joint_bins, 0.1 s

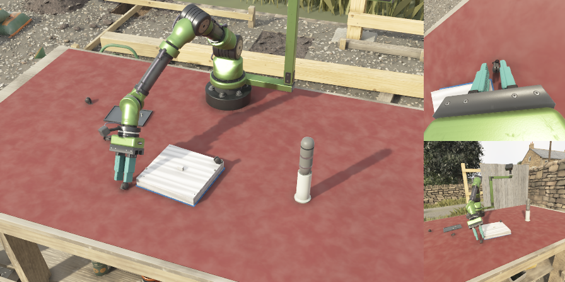R joints 1 46 -23 94 71 33 106, 571 -123 38, 58 8 -81, -18 -96 -23, 27. Camera 1655 613 1116, -74 -31 -60, -37 93 -2

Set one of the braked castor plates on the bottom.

128 131 128 125 127 128 130 73
